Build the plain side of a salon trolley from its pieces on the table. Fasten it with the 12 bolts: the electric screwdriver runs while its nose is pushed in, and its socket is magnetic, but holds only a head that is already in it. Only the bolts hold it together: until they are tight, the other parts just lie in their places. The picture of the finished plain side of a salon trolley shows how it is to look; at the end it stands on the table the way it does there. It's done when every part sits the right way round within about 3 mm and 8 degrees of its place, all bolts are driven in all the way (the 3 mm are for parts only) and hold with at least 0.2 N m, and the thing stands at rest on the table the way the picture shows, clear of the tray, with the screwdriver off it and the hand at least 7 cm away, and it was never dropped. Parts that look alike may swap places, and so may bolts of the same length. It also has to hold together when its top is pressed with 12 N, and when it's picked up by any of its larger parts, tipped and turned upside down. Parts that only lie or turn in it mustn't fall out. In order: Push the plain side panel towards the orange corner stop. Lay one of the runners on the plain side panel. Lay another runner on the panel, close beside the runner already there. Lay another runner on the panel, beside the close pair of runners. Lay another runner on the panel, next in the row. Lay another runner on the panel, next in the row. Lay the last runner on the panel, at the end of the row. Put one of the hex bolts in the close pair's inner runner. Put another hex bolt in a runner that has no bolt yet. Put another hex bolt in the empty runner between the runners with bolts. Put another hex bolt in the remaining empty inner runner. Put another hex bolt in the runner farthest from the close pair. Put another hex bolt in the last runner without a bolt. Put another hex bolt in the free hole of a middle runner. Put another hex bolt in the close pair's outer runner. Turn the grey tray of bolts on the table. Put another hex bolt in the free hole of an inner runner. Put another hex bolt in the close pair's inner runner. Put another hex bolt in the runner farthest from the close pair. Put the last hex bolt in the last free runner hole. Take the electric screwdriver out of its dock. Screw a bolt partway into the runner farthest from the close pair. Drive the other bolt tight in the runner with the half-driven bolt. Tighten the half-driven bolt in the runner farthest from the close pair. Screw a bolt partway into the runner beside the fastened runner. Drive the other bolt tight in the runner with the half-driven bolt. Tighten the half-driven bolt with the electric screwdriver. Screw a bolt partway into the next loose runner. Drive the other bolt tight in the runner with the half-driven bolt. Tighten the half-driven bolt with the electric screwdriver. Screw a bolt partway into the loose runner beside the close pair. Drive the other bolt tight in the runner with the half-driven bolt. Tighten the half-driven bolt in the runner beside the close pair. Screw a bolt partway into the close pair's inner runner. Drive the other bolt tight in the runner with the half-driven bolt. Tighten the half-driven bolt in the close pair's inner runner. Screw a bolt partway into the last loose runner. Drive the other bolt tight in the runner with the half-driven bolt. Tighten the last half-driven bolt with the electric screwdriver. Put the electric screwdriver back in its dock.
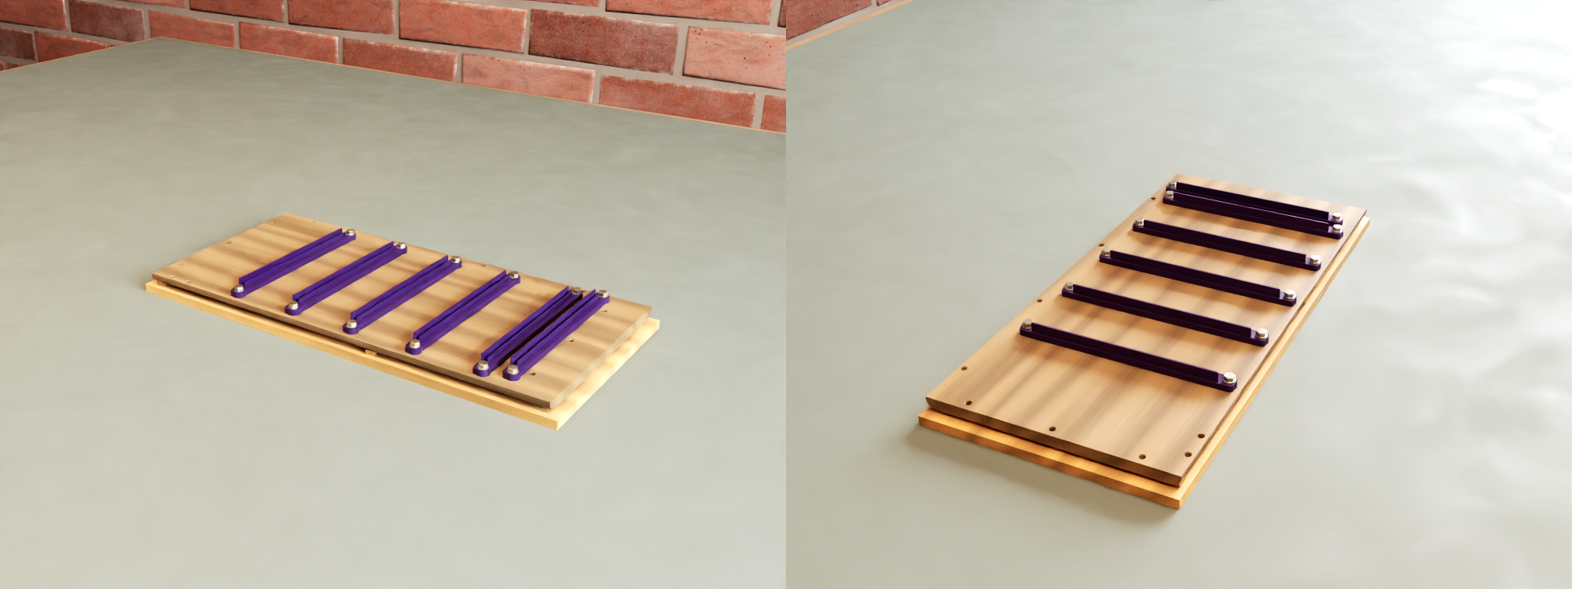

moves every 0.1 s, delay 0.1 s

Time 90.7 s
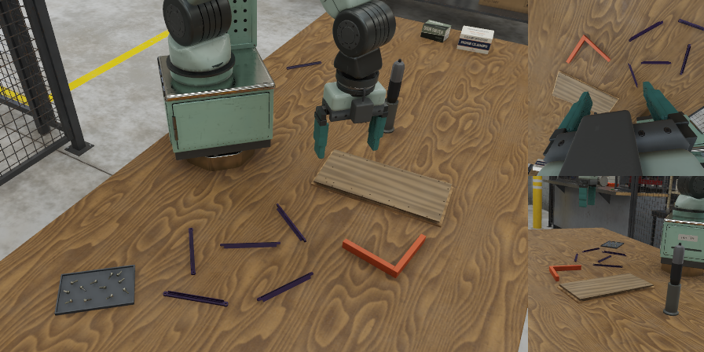C539 R535634432500600500403500477094e493527482

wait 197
R500495500
R501491502
R505493513500496500500
R510499527500492500500
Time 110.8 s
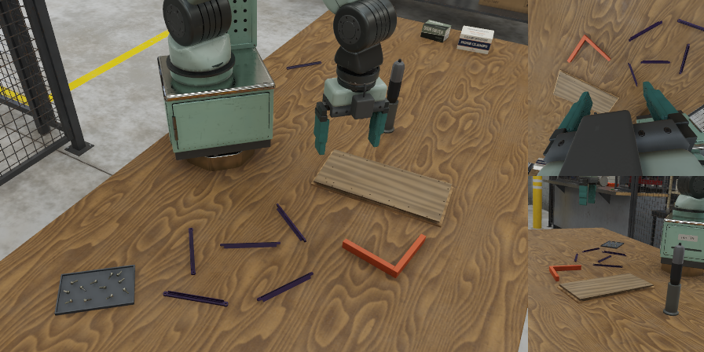C539 R536631433500600500403500477094e492526483

R513506537500490500500
R515511543500490500500
R516514545500490500500
R517516546500489500500
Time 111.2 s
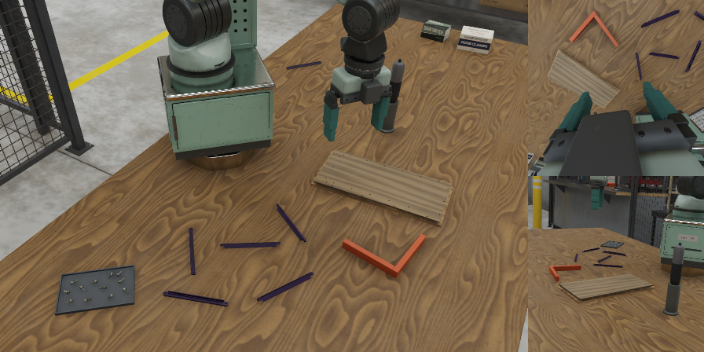C539 R542635450500600500407500463094e493524489

R516517544500489500500
R515518544501490500500
R515519544501490500500
R516519544500490500500
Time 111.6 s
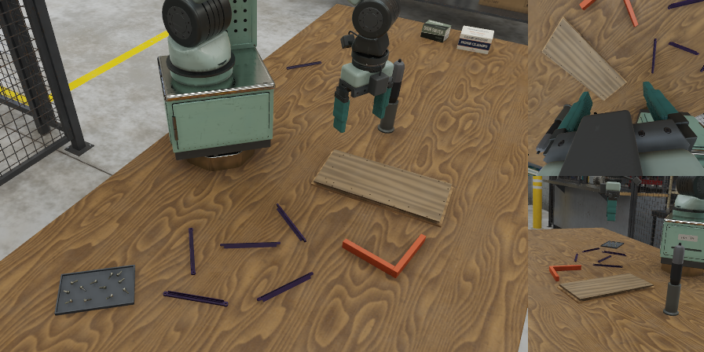C539 R549642469500600500414500449094e498524494

R516519543500490500500
R516520544500490500500
R514518539500491500500
R512517533501492500500
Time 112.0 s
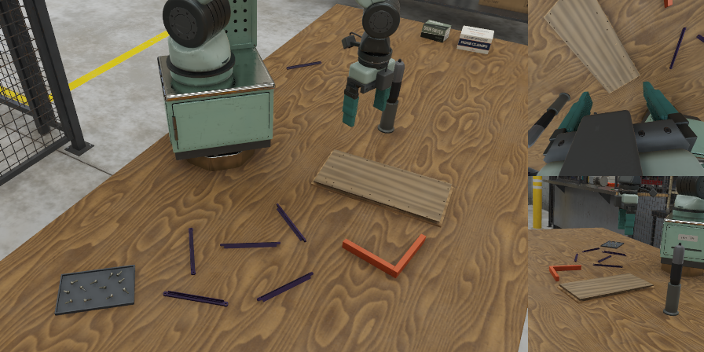C539 R556651488499600500423499436094e506527498

R509513523
R505509514500498499500
R502504506
hold
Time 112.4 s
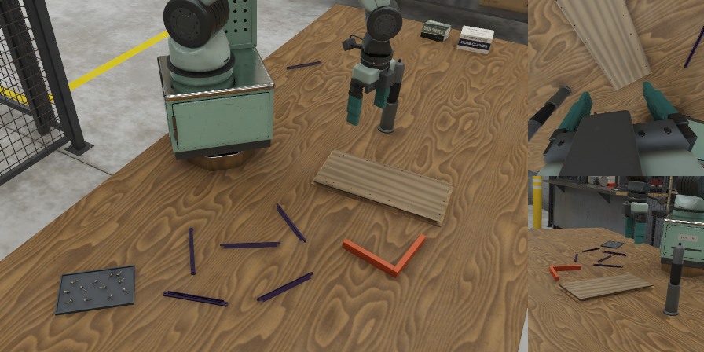C539 R559656497500600500427500432094e512530502

R500500500
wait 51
R501498500
R504495501500499500500
R511500503500496500460
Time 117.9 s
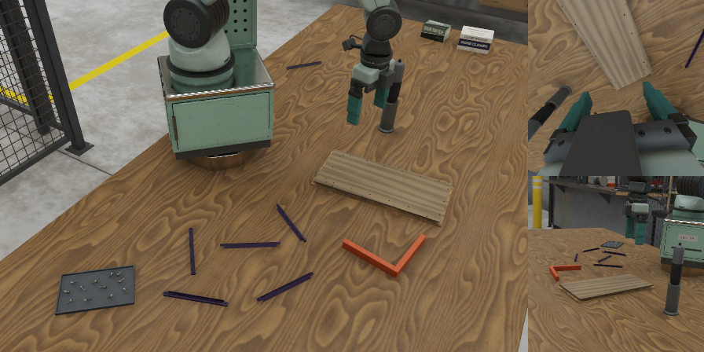C539 R559656497500600500427500432094e512530502

R520513506500491500460
R527525508500489500460
R531535510500488500460
R531540510500488500460
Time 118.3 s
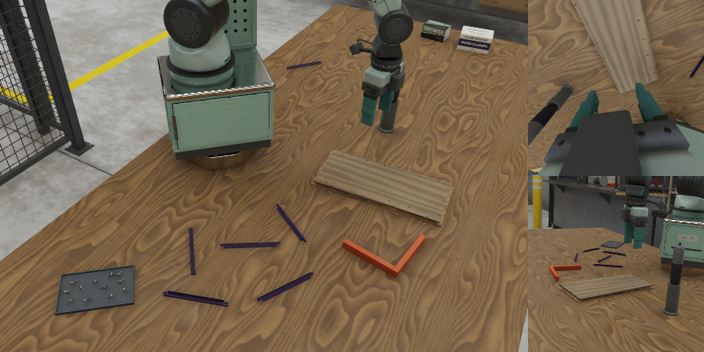C539 R567660499500600500435500424062e519536501

R530542509500489500460
R527541508500490500467
R523538507500491499500
R516530505500494499500
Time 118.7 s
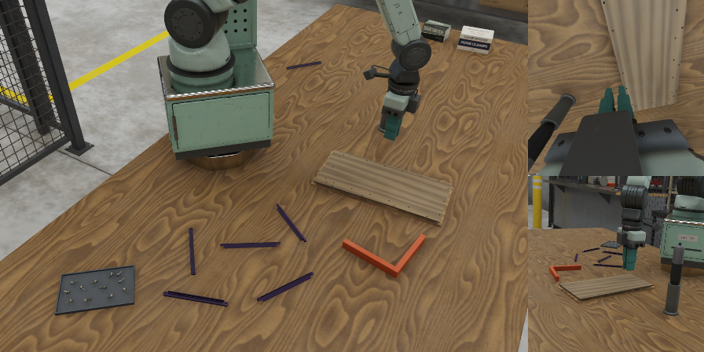C539 R580678503499600500448500414004e534552501

R509520503
R505511501
hold
hold
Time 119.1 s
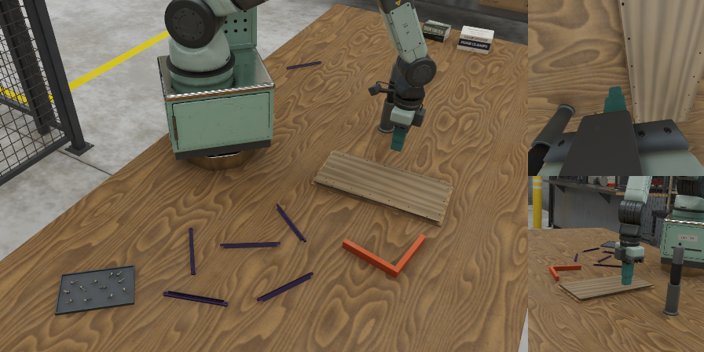C539 R585687504499600500453500412000e540561501

hold
hold
R500500500
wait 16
R500501500
R499503499500499500500
R498507497
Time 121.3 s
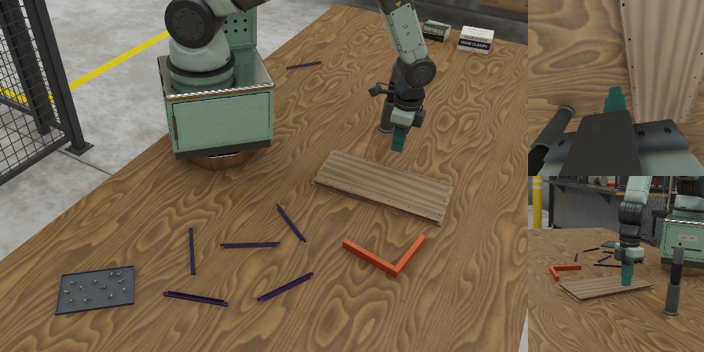C539 R585688504500600500453500412000e540561501

R497513496
R497517496
R498519496
R499518497
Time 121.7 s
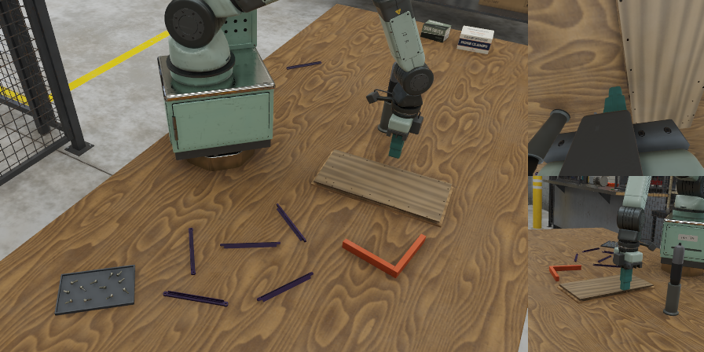C539 R584694502500600500454500411000e542566500

R499514499
R500508500
hold
hold
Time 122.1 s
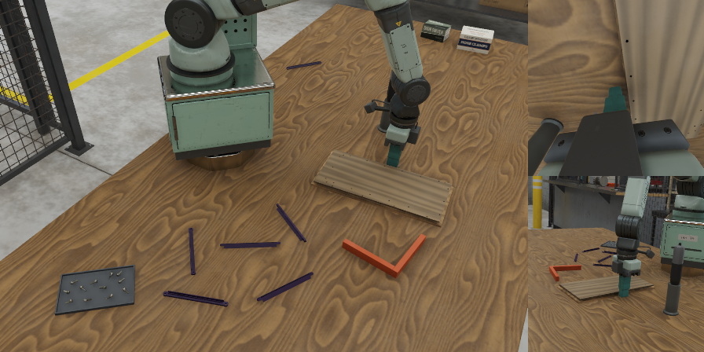C539 R584699502500600500454500411000e544569500

hold
hold
Re501500505
hold
hold
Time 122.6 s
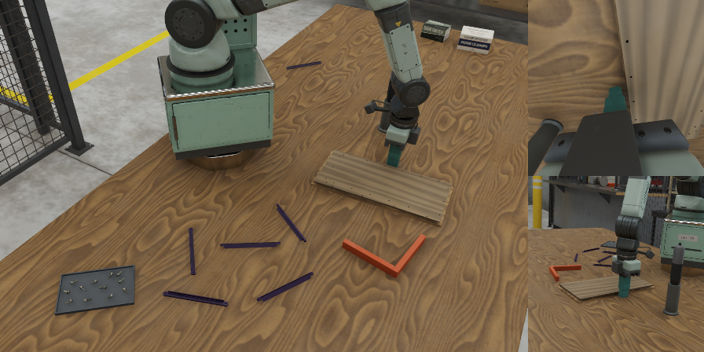C539 R584699502500600500454500411000e544569501

hold
R499500499
R498500497
R498500495
R497500493
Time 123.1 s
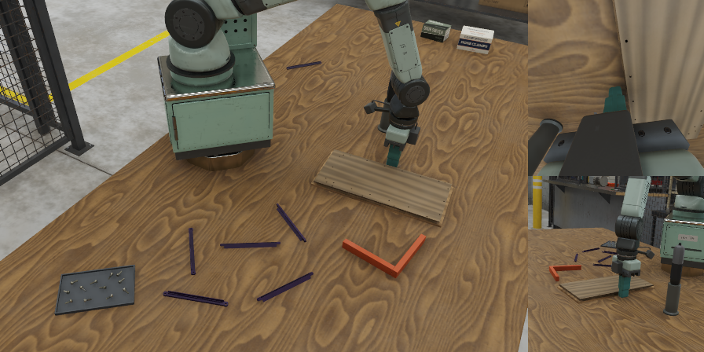C539 R583699501500600500454500411000e544569501

R496500493
R495500492
R495500490
R495500490
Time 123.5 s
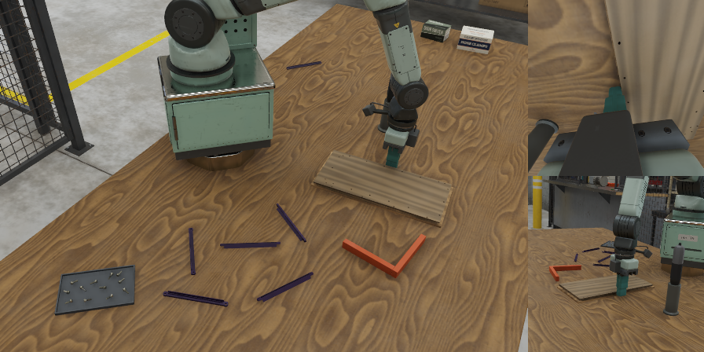C539 R582699499500600500454500411000e543568499

R496500492
R496500494
R497500495
R498500497
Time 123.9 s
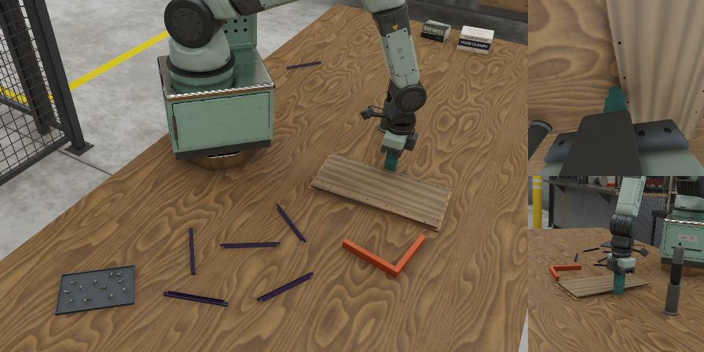C539 R580699495500600500454500411000e542568496

hold
hold
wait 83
R501499500
R502495502
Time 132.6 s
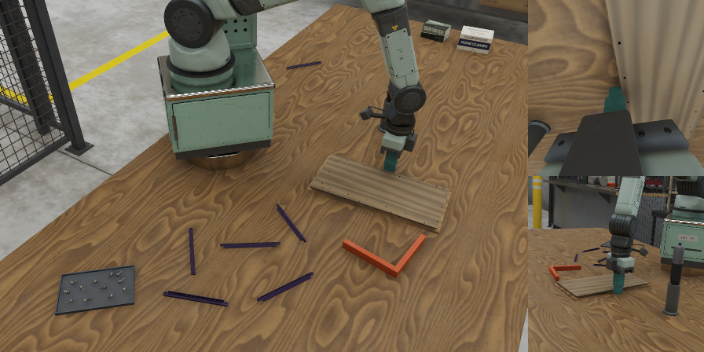C539 R580699495500600500454500411000e542568496

R500487501
R496477496
R488475484500499500500
R478481471500498500500
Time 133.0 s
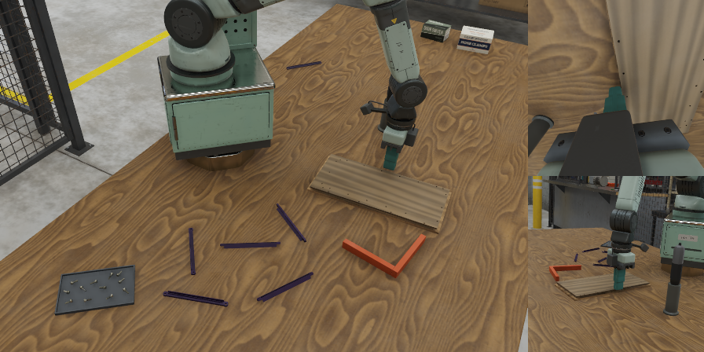C539 R579693494500600500454500411000e540563496

R470487463500498500500
R467491462500497500500
R465492461500497500540
R465493462500498500540
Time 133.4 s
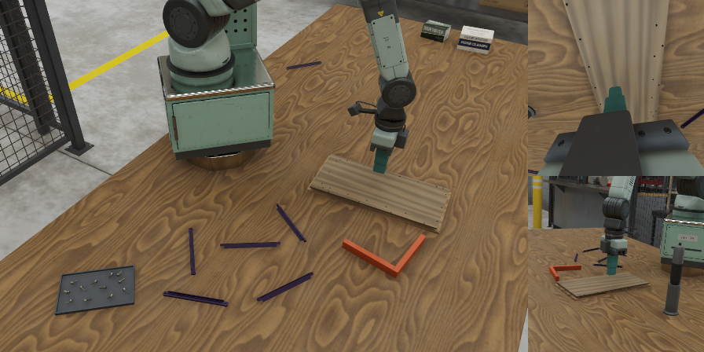C539 R565686478500600500457500410000e528554483

R464493463500498501540
R463494464500497501540
R461494464500497500540
R461494465500498500528
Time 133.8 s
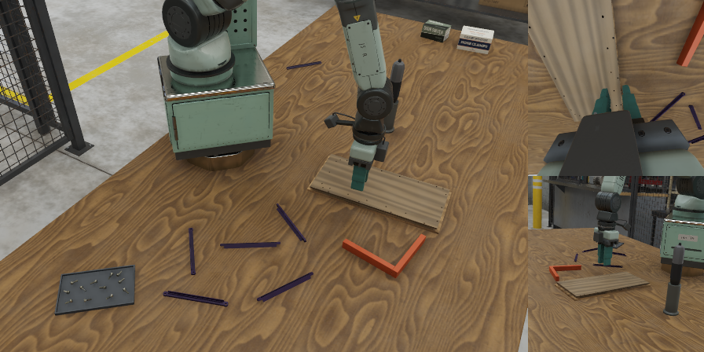C539 R552684464500600500460500408032e520550474

R460495465500497500500
R461496467500497500500
R460496467500498501500
R460495468500498501500
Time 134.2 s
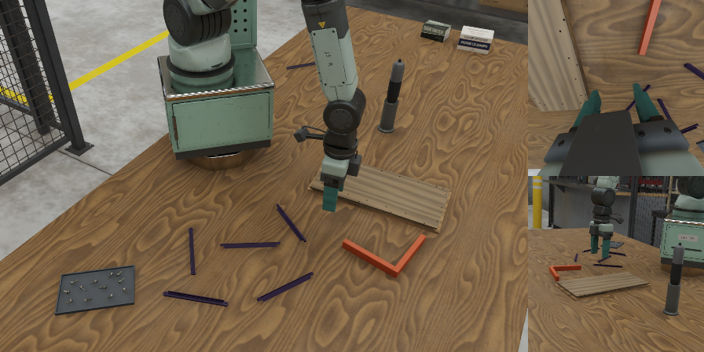C539 R532681447500600500464500407060e503547461

R459495468500497500500
R459496470500497500500
R457497470499498500500
R456497470499498500500
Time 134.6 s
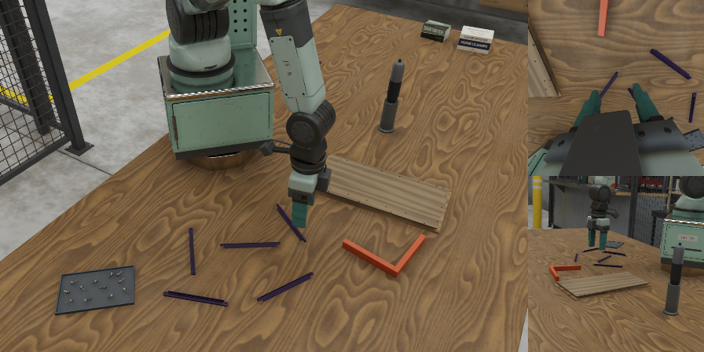C539 R516680436500600501468501405060e490546455

R456497471500497500500
R455497472
R456497474500498501500
R454497474500498501500
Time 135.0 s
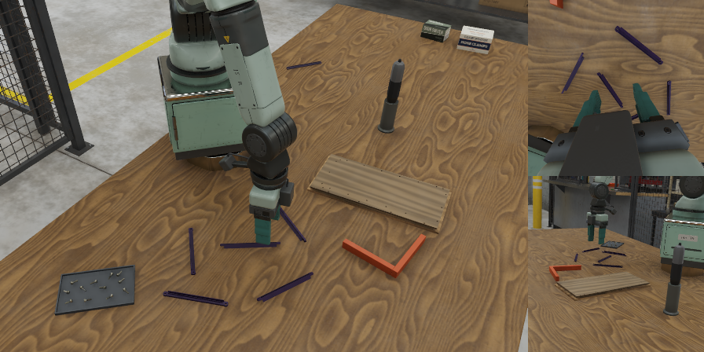C539 R497678423500600500471500404060e473546450

R455498475500498500500
R453499476500498500500
R452499478500497500500
R452499479
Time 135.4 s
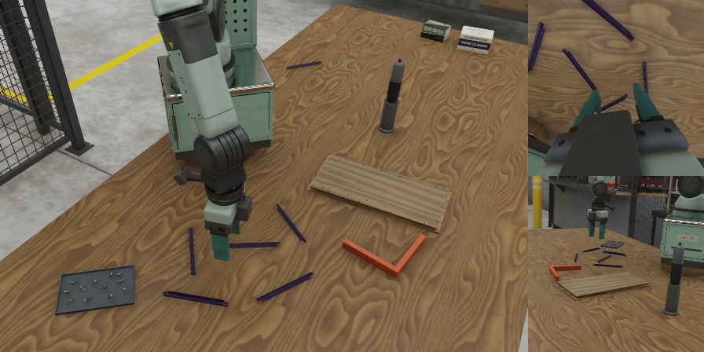C539 R475677412499600501475501403060e452549447

R455499481499498500500
R458500484
R467501488500499500500
R479501493
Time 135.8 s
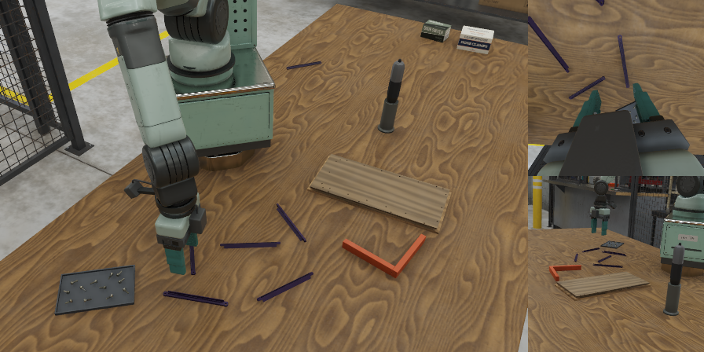C539 R457677405500600500477500403060e441551448

R489501496
hold
hold
hold
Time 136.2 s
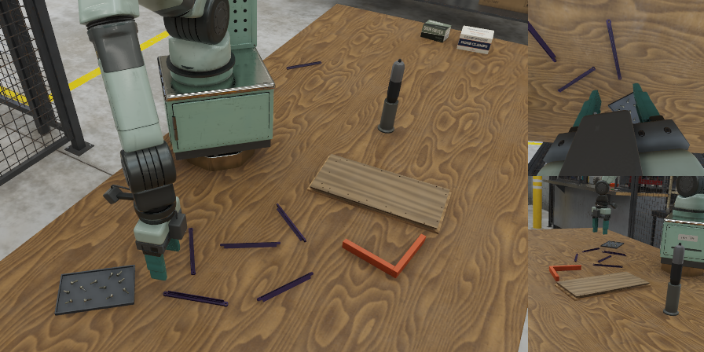C539 R451677403500600500478500403060e437552448

R500500500
Re510497499
hold
hold
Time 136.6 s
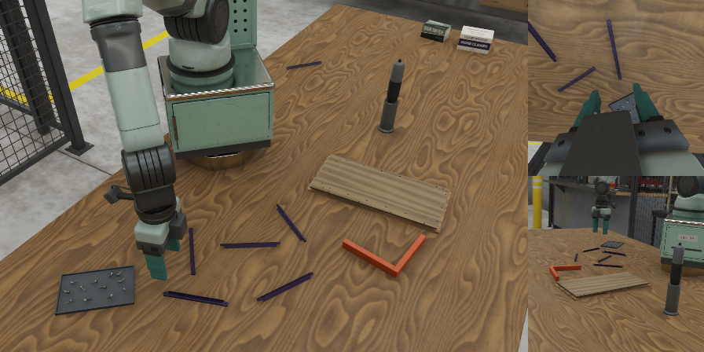C539 R451677403500600500478500402060e439552448

hold
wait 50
R501502500500500500460
R504504499500500500460
R508510496500499500460
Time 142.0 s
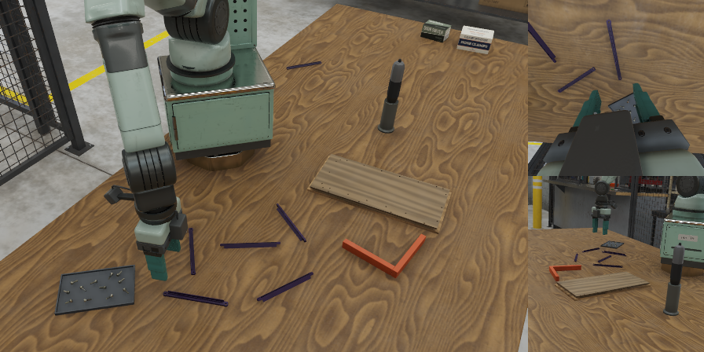C539 R452678403500600500478500403056e440552447

R512517494500499500469
R514523494
R513527494500499500500
R509528495
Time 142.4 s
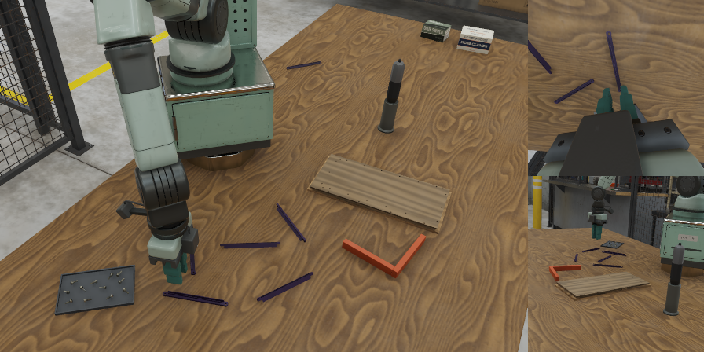C539 R457686400500600501479501402018e443557443

R505529498
R502524499
R501516500
R501508499
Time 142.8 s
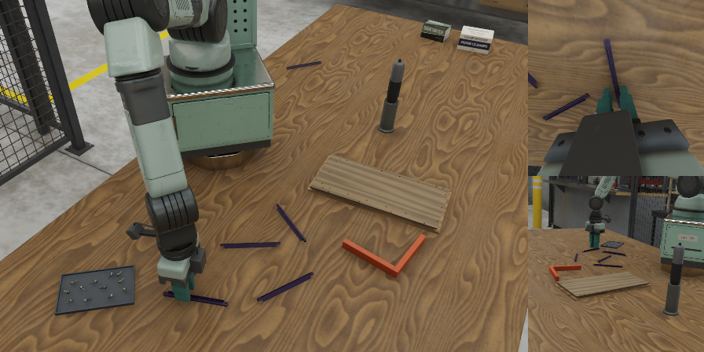C539 R459697399500600501480501402018e446567437

hold
R499500500500500500482
hold
R500500500
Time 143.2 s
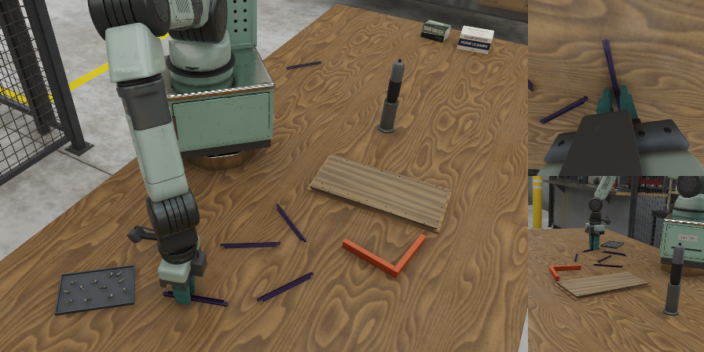C539 R459698399500600501480501402011e446568436

hold
hold
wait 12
R500499500
R500494500
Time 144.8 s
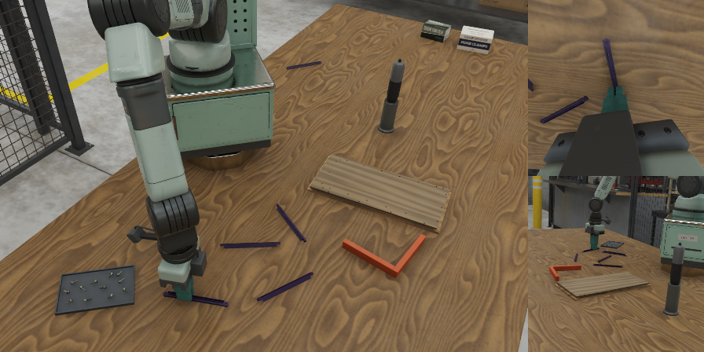C539 R459698399500600501480501402003e446568436

R504488500500501500500
R516484501500505500500
R529484503500510500500
R539485505500515501500
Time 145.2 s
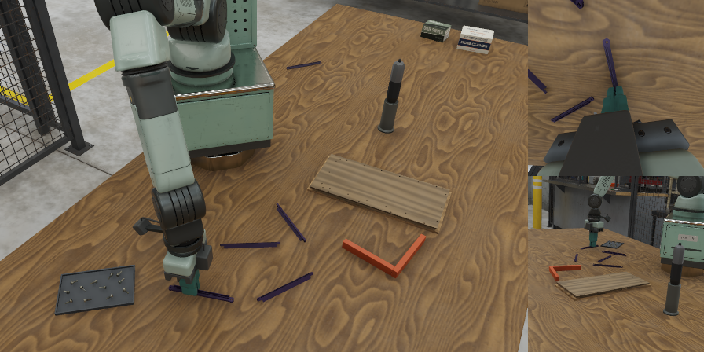C539 R466692400500600500472500404003e451563438

R545488508500517500500
R549491511500518500500
R550492514500519500500
R550493516500518500500
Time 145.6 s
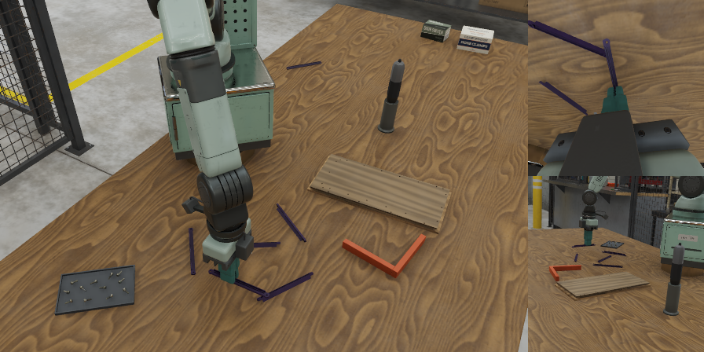C539 R483688403499600500450500413003e464559440

R549494519500518500500
R549495523500518500500
R548496525500518500500
R546496527500518500500
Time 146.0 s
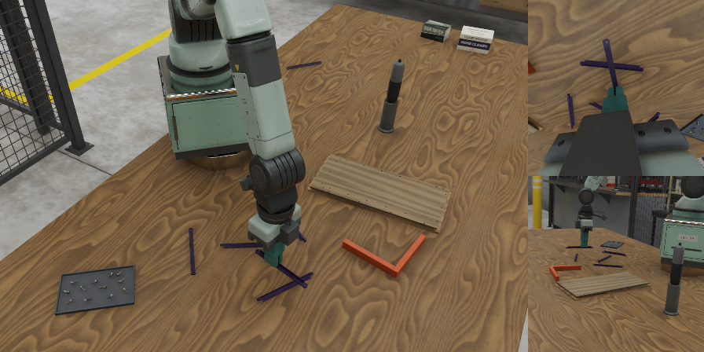C539 R505686412499600500429499430003e483556445

R544497530500518500500
R541498533500518500500
R540498537501518499500
R538498538500518499500
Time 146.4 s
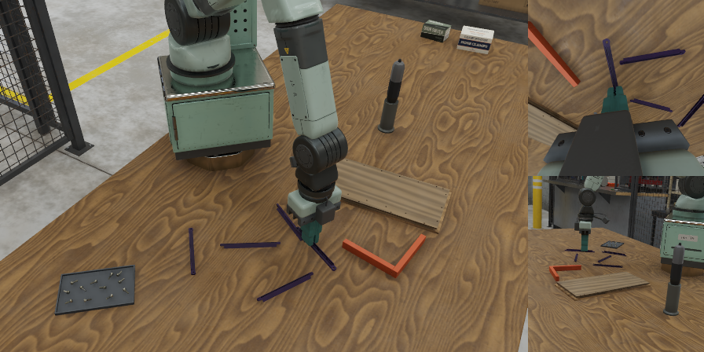C539 R523684425499600500412499452003e500553454

R535498539500518500500
R532498543500519500500
R529499544500519500500
R527499547500519500500
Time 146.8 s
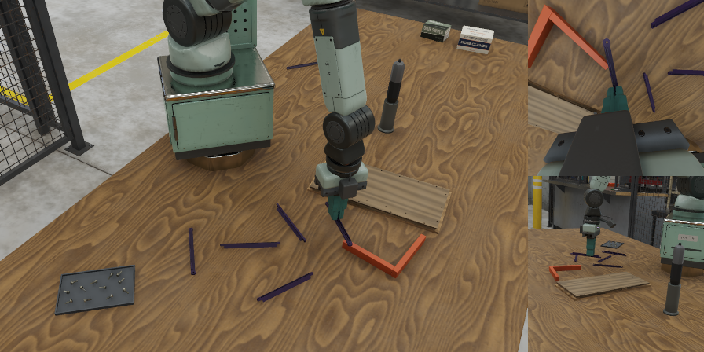C539 R538684443500600500402500478003e514551466

R524500548501519500500
R520500548500518500500
R517501549500519500500
R513501549500519500500
